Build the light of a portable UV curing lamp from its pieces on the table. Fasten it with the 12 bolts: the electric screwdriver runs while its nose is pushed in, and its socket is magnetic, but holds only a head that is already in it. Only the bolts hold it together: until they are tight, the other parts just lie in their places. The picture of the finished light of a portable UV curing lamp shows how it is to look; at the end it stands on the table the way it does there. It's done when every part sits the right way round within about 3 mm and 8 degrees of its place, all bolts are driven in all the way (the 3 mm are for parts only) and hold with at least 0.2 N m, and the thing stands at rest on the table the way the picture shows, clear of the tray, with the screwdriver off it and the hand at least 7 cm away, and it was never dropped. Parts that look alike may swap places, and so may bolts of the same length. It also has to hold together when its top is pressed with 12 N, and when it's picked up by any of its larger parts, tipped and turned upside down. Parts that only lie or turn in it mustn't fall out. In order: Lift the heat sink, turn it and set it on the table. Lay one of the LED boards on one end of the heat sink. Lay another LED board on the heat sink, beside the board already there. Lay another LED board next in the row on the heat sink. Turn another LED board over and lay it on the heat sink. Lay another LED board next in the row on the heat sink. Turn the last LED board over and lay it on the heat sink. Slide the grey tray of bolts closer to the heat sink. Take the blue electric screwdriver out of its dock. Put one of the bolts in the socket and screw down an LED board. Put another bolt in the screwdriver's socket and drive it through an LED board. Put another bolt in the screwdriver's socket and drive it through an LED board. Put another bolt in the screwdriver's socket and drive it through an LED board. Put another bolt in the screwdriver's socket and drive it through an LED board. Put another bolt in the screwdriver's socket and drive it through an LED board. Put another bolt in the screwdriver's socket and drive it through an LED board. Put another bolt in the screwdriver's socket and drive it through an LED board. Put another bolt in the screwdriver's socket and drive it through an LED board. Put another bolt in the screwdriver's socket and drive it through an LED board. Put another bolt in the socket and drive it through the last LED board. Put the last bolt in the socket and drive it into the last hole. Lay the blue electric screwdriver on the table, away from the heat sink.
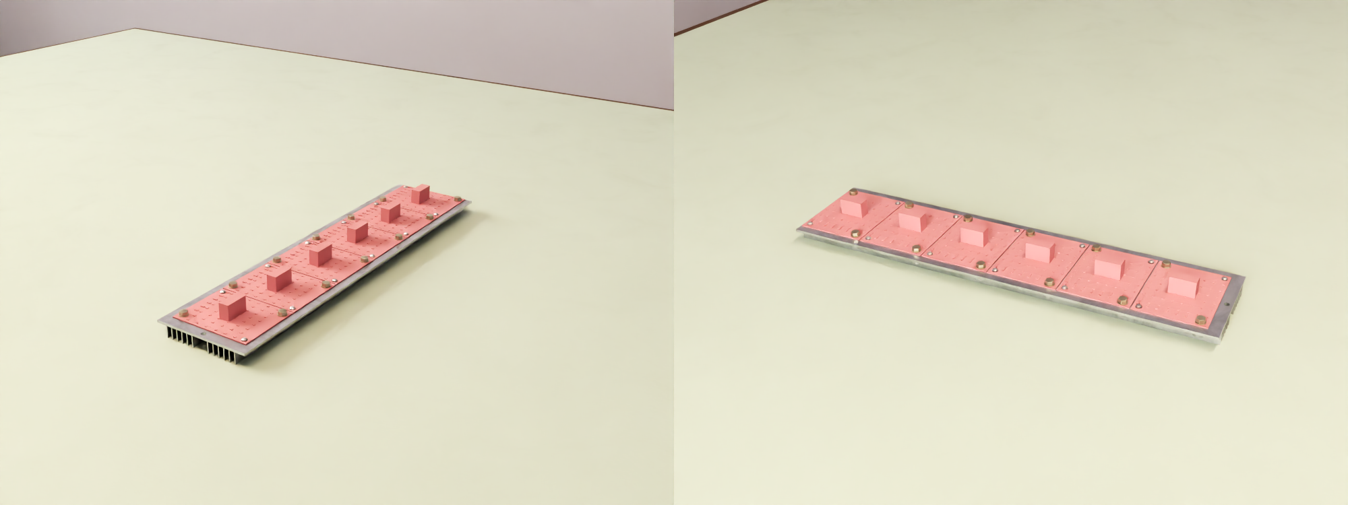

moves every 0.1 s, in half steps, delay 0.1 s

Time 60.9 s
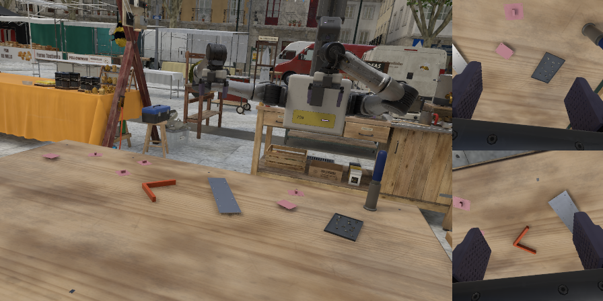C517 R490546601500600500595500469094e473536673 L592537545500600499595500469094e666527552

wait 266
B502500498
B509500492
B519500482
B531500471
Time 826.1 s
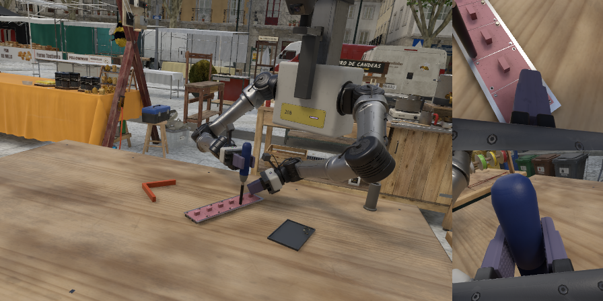C517 R525585500549498413413499451031e483596619 L531619522413550494494501600000e603562458

R501504503
R498504504
R496504503
R496504498
R497504496
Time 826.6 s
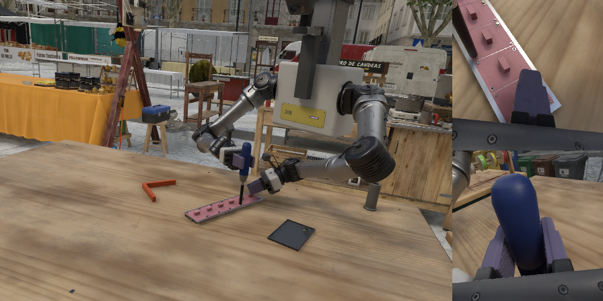C517 R525585500549498413413499451031e484597619 L531619522413550494494501600000e603562458

R502502496
R505502498
R505502503
R503502506
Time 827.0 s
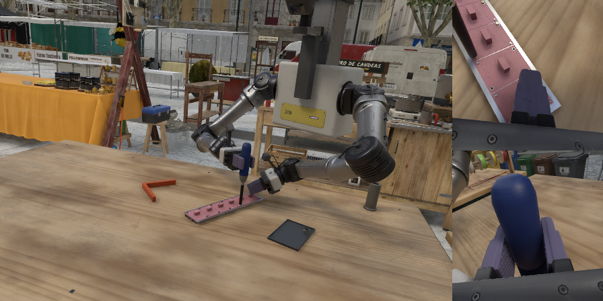C517 R525586499549499413413499451031e483596619 L531619522413550494494501600000e603562458

R502504505
R499506502
hold
R500508500
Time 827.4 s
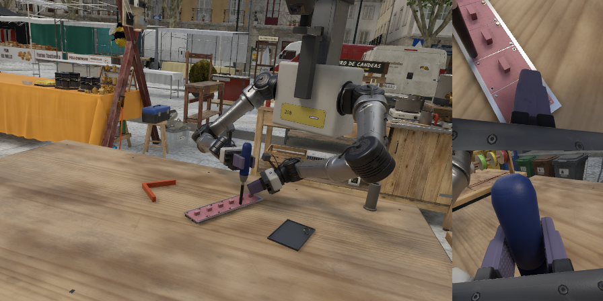C517 R525586500549498413413498451031e484597619 L531619522413550494494501600000e603562458

hold
R502508501
R502510501
R500510500
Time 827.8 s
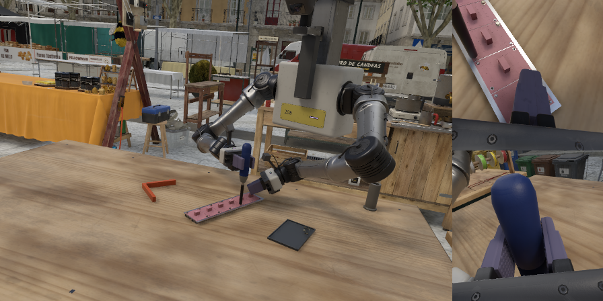C517 R525586500549498413413499451031e484597619 L531619522413550494494501600000e603562458

hold
R500508500
hold
R500510500
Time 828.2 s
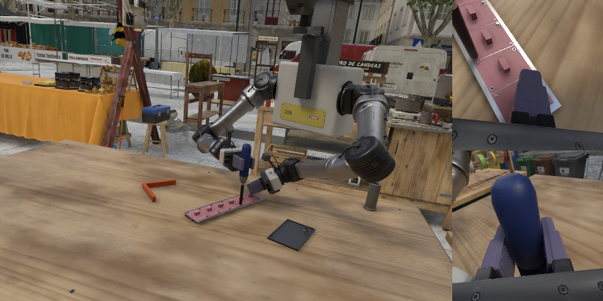C517 R525587500549498413413500451031e484598619 L531619522413550494494501600000e603562458

hold
hold
hold
hold
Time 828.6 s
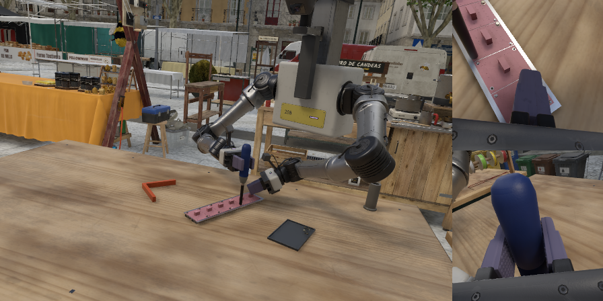C517 R525587500549498413413500451031e485598619 L531619522413550494494501600000e603562458

hold
R502510501
hold
hold
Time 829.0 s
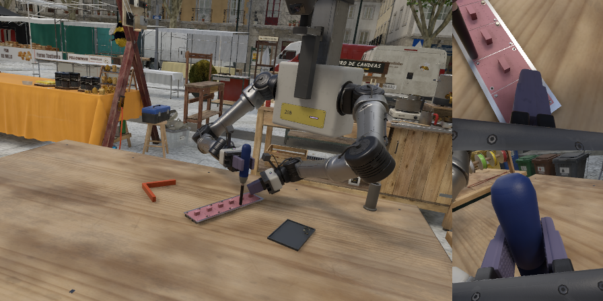C517 R525587500549498413413500451031e485598619 L531619522413550494494501600000e603562458

hold
R501510503
hold
R502510501
